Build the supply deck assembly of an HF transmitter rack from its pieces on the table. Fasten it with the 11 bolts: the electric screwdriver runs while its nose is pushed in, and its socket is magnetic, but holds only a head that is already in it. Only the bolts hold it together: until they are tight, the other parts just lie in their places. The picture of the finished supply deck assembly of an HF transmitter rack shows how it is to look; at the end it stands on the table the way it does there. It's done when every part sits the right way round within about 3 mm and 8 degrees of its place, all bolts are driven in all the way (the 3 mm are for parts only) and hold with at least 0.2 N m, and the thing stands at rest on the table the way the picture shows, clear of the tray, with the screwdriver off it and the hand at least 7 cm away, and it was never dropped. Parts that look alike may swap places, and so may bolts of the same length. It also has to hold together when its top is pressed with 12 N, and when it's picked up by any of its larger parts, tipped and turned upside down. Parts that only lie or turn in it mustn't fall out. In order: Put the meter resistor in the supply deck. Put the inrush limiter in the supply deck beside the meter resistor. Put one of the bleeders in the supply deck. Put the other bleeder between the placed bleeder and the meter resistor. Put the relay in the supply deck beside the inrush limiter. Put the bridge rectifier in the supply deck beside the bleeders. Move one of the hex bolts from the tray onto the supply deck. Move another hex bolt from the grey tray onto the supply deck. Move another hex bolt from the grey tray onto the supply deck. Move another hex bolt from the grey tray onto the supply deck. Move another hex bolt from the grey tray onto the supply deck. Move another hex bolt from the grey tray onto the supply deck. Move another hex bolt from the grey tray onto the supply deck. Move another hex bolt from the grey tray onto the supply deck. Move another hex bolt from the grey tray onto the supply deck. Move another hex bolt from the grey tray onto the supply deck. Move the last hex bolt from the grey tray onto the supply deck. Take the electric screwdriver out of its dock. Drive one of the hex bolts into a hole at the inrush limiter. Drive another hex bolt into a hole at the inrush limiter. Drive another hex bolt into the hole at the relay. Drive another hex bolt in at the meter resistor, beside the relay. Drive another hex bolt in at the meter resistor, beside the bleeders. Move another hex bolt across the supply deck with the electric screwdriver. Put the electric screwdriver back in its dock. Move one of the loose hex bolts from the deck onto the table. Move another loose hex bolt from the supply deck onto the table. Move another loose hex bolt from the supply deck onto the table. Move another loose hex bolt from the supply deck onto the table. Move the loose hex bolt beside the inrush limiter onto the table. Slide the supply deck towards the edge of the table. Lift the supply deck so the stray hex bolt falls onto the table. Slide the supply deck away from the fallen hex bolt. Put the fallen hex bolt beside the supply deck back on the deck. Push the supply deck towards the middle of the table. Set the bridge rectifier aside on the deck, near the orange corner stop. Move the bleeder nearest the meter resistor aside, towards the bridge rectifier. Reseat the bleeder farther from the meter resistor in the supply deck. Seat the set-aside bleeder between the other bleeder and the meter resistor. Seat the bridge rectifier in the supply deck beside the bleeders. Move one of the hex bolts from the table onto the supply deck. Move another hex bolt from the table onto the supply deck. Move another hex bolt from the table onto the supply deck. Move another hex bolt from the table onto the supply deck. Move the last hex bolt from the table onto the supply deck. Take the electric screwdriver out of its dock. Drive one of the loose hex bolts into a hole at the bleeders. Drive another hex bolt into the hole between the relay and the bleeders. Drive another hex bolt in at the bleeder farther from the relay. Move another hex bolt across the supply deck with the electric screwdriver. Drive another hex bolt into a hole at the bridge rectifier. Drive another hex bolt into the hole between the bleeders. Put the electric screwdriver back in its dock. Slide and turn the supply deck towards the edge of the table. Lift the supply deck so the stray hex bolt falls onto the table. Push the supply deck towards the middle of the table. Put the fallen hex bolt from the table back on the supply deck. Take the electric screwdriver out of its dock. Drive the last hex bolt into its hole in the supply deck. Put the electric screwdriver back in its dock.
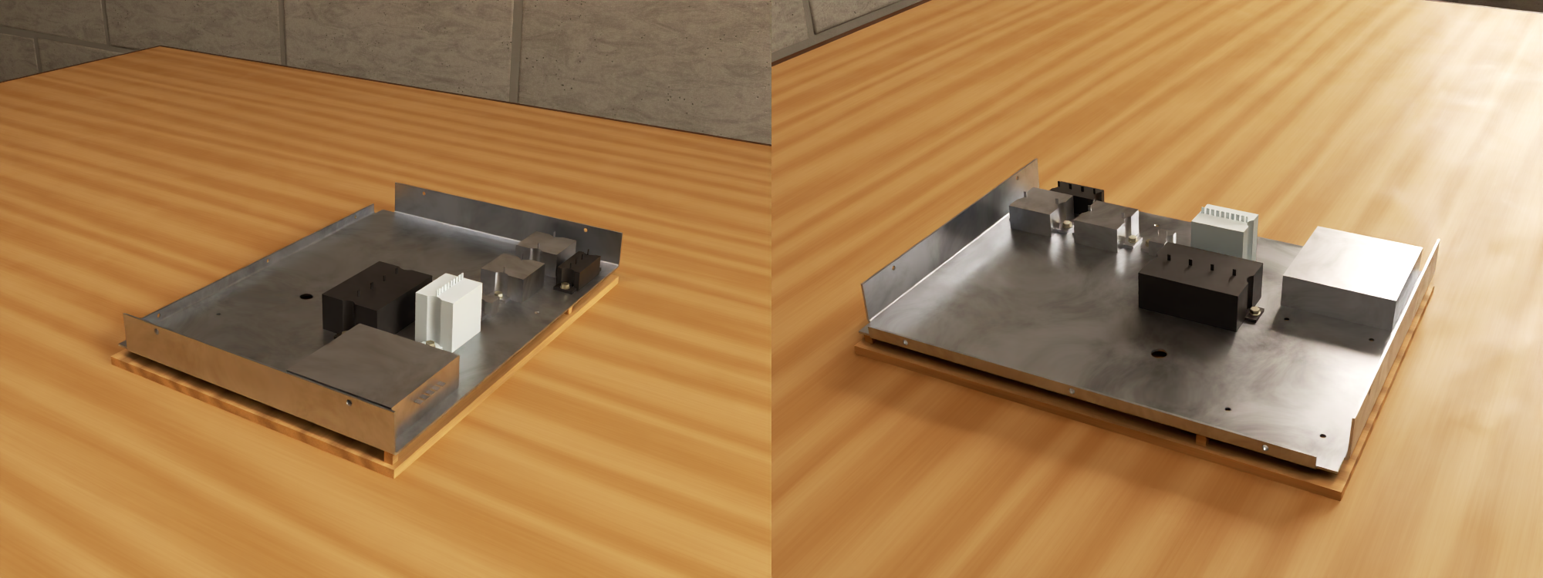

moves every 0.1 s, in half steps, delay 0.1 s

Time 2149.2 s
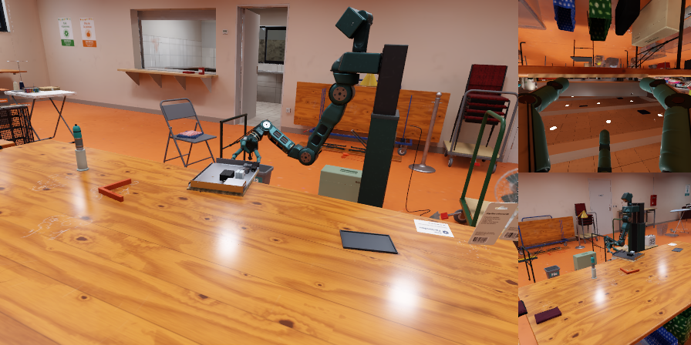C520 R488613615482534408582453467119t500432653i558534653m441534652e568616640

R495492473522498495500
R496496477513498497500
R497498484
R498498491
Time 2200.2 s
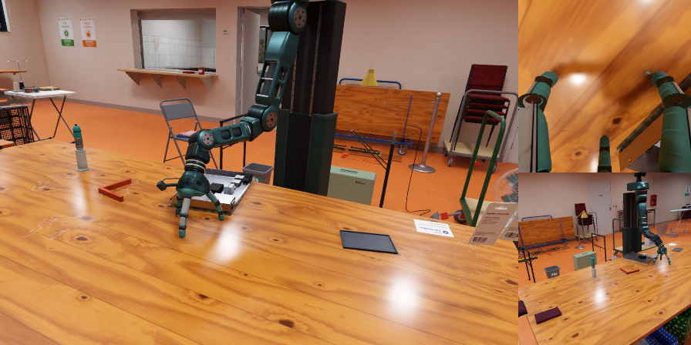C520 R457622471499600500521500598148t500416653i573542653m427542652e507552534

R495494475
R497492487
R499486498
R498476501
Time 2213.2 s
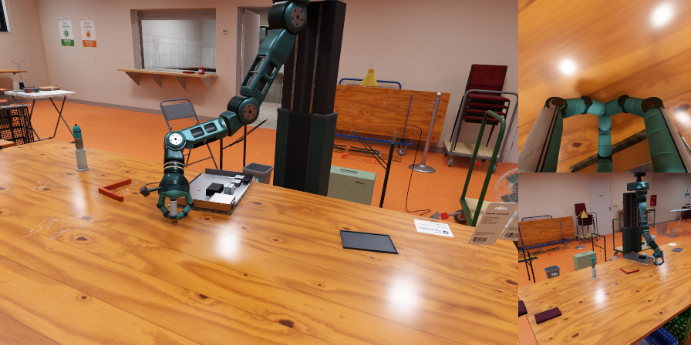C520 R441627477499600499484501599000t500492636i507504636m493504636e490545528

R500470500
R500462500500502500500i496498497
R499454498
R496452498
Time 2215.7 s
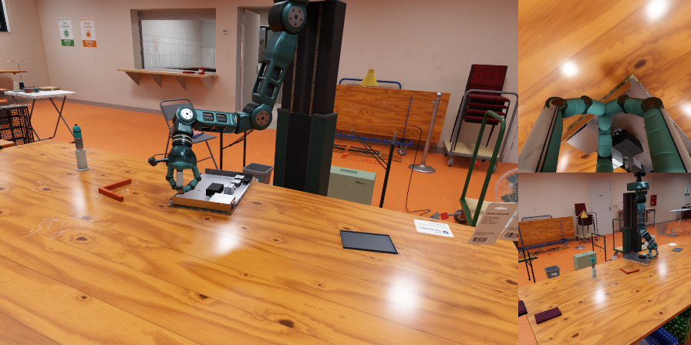C520 R445609494500600499495501600000t500492636i507504636m493504636e502552540

R518502602502516499500
R518500602501516502500
R519500601501516502500
R521498600502516499500
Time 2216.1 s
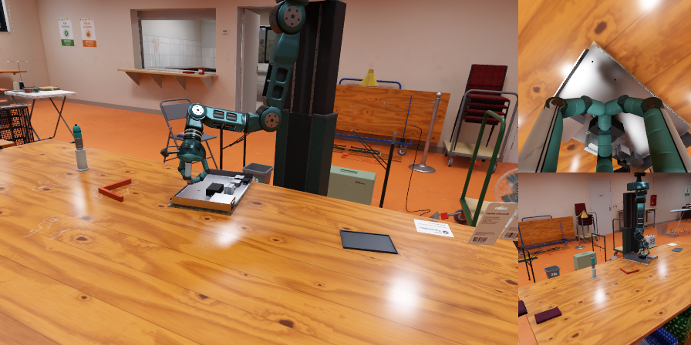C520 R448610516499600499507501600000t500492636i507504636m493504636e513555548

R521502597502514499500
R517510590503514500500
R513516575503512500500
R510518559502508499500
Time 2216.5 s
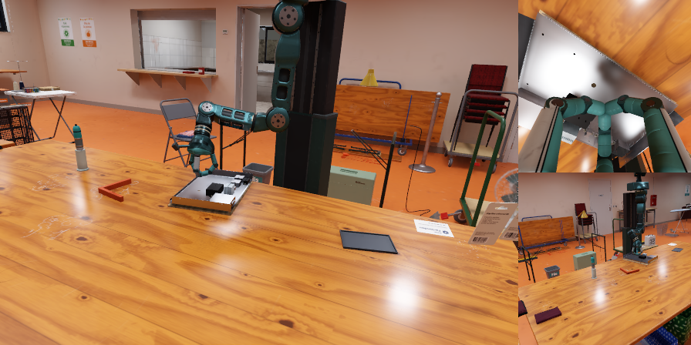C520 R453611536499600499518501598000t500492636i507504636m493504636e521556551

R506516539502506499500
R504516520
R501510507
hold
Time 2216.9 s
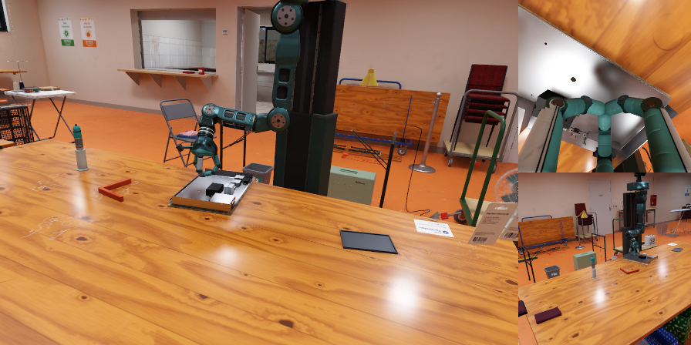C520 R454614543500600499521501598000t500492636i507504636m493504636e523556551

hold
R500500500
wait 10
R500502500
R500508500
R500514500
R497522500
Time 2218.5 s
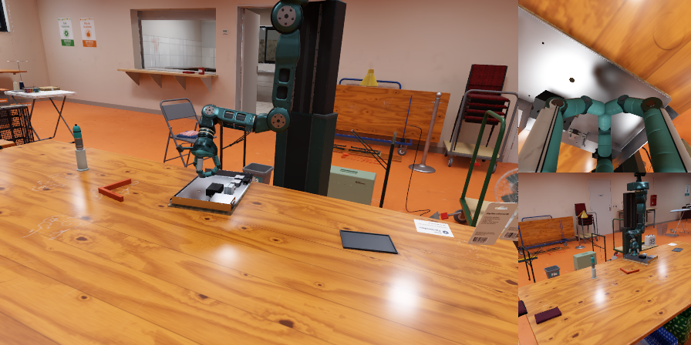C520 R454615543500600500521500598000t500492636i507504636m493504636e523556551

R497526500
R499528498
R500524497
R502518499
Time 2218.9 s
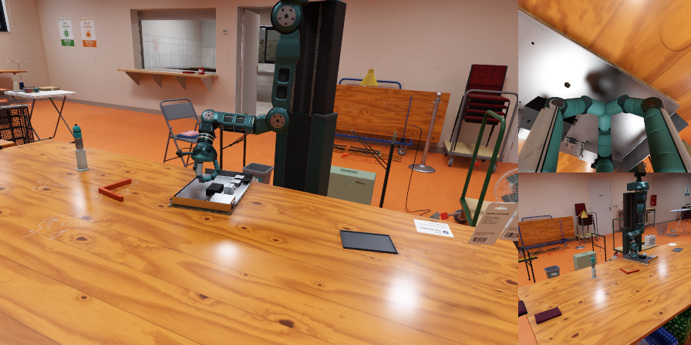C520 R454620543500600500521500598000t500492636i507504636m493504636e522556551

R500512500
R501508502
Ri497498498
Rt500498499i501500499m500500499
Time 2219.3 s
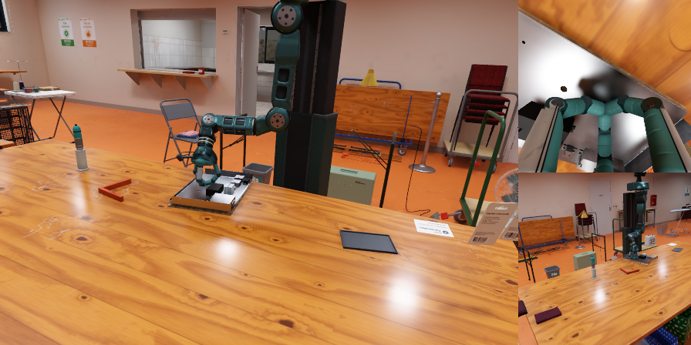C520 R454623543500600500521500598000t500492636i507504636m493504636e522556551

R500502500t500494500i505503500m496503500
Rt500492501i507504501m494504501
hold
Rt500496501i505503501m495503501
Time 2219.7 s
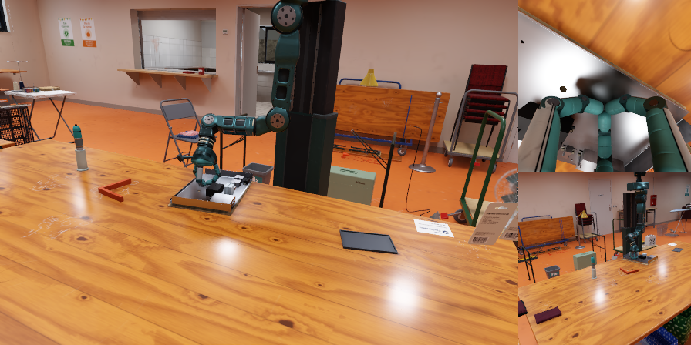C520 R454623543500600500521500598008t500487635i510506635m490506635e522556551

Rt500497501i504502501
Rm497502501
hold
hold
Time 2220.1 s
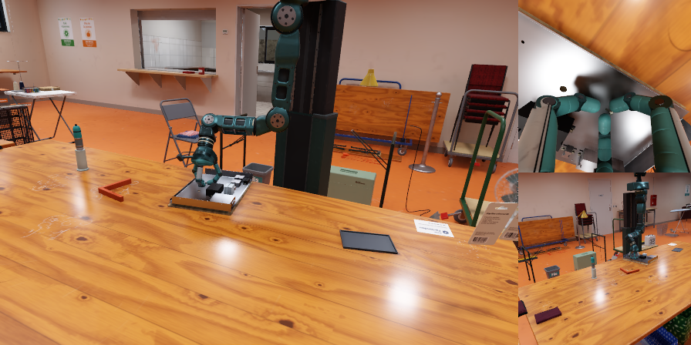C520 R454623543500600500521500598017t500484636i515508636m485508636e522556551

Rt500502499i498499499m503498499
Rt500504498i495497497m506497497
Rt500505497i494496496m506496496
Rt500499501i501500501m499501501
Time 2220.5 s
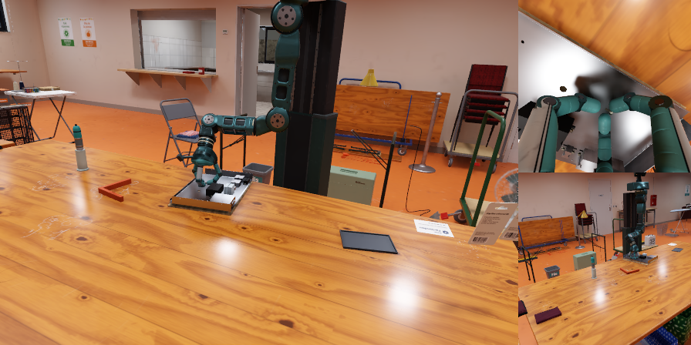C520 R454623543500600500521500598013t500485635i513508635m487507635e522556551

hold
R500498500i503502503
R499494498t500498502
R499486498
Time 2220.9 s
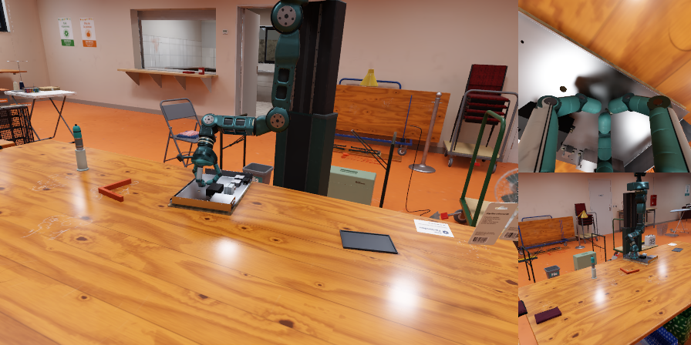C520 R454623543500600500521500598013t500485636i513508636m487507636e522556551

R500476500
R503464503
R503454503
R503450500
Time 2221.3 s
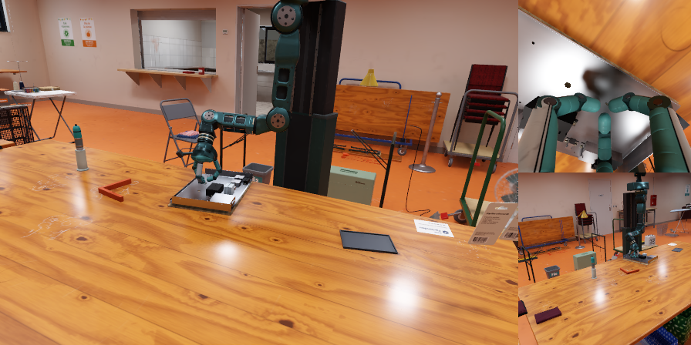C520 R454618543500600500521500598015t500484637i513508636m487508636e523556551

R502452499
R500462500
R500474500
R501484502
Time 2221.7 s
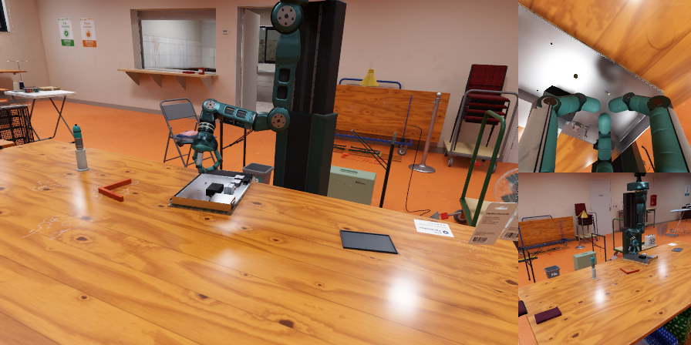C520 R454608543500600500521500598015t500484637i513508636m487508636e523556551

hold
hold
hold
hold
hold
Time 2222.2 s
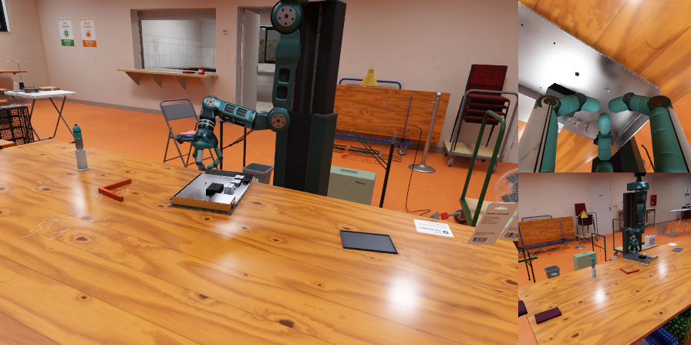C520 R454606543500600500521500598015t500484637i513508636m487508636e523556551

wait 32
R505498496500498500500
R509494490500494500500
R523488478500488500500t500495499i505503500m495503500
R539480465500482500500t500489499i510506500m490506500
R555474454500474500500t500485500i514508500m486508501
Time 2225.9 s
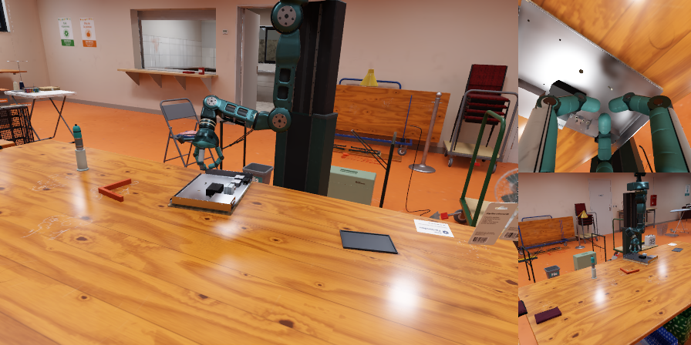C520 R457605541500600500517500599017t500483637i514508636m486508636e525556551

R567470447500468500500t500485506i515509508m485509508
R573466444500464497500t500484514i512507512m486508514
R576464447500464497500t500489513i507504510m492504511
R575462446500462497500i506503507m495503507
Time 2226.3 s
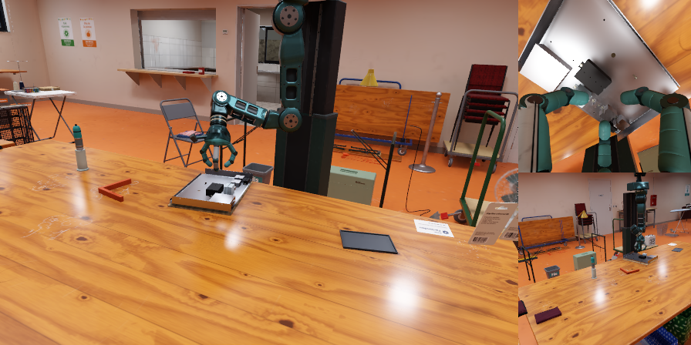C520 R470599530500600501495499600057t500463644i532518644m468519644e533555552

R575460443500462497500
R575462440500462497500t500499500
R578466438499462496500
R579470439501462494500
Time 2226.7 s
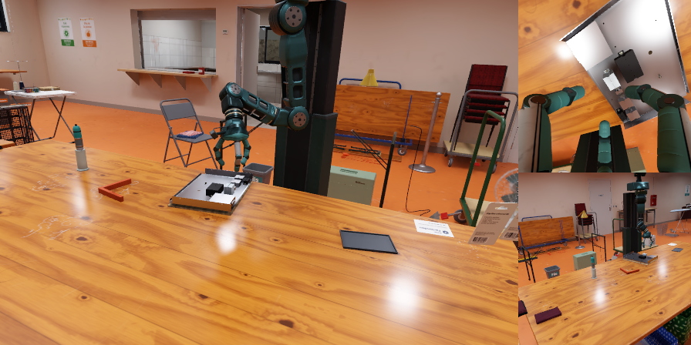C520 R486591518500600502468498595070t500457651i538522651m463522651e538554556

R579468442502464496500
R579466442500466497500
R582462439497466497500
R585462440497468497500
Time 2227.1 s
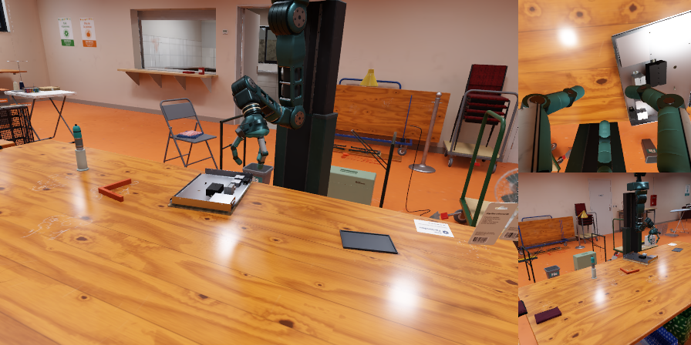C520 R502584506501600504444497583070t500457651i538522651m463522651e534555561

R585466442499470498500
R580470444497472497500
R580466444496474498500
R582466442496476498500
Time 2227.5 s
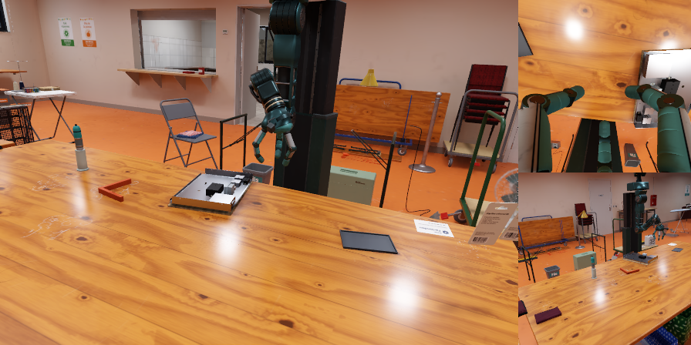C520 R520577494500600503427498568070t500457651i538522651m463522651e526556556

R585466442496476498500
R585468442496476498500
R582468442496476498500
R576472447497478497500
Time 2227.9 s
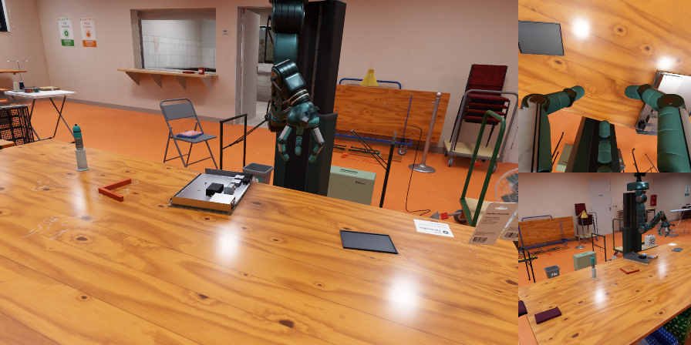C520 R537570483499600501416499554070t500457651i538522651m463522651e524555542

R565476453499480498500
R552480462499484498500
R536486475499490498500
R520492486499494498500
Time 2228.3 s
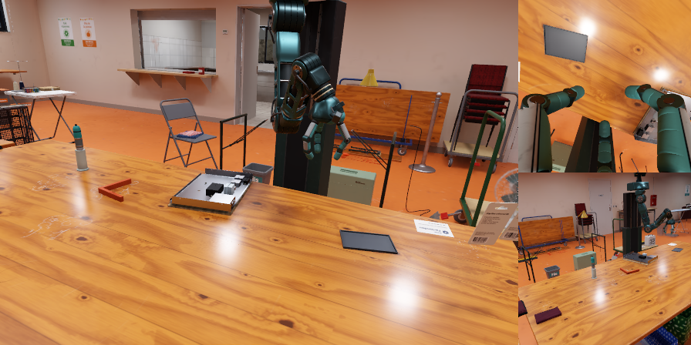C520 R551565473499600500409499541070t500457651i538522651m463522651e528552528

R506496495
hold
hold
R500500500
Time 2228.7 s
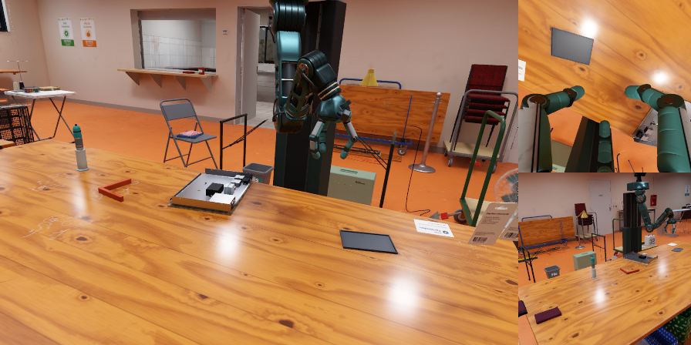C520 R554564471500600499408500539070t500457651i538522651m463522651e529552525

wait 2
B500500499
R497500500500502500500 B498500494
R490500498 B496500486
R483500498500506500500 B493500477
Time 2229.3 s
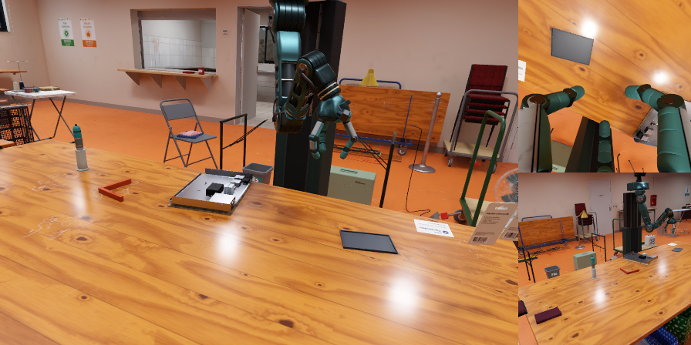C520 R553564471500600499408500540070t500457651i538522651m463522651e529552526

R477498498500508500500 B491500469
R476498499500508500500 B488500462
R476498499500506500500 B486501455
R477500501500506500500 B484501448
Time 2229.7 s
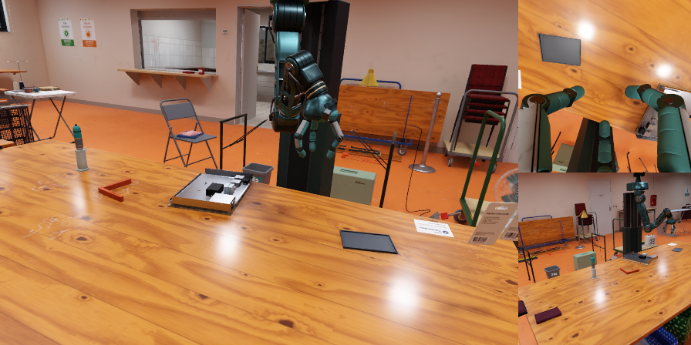C520 R543564473500600500414500551070t500457651i538522651m463522651e526552529

R478500502500506500500 B482501443
R480500504500506500500 B480501438
R480500504500506500500 B478501431
R483500504501506502500 B477502427
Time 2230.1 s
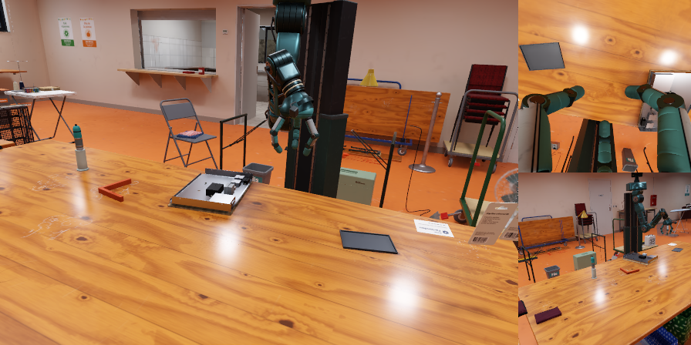C520 R528564479500600500427501568070t500457651i538522651m463522651e524552538

R484500506 B476502422
R487500506500504500500 B476502421
R490500503 B475502419
R493500504500504500500 B473502415
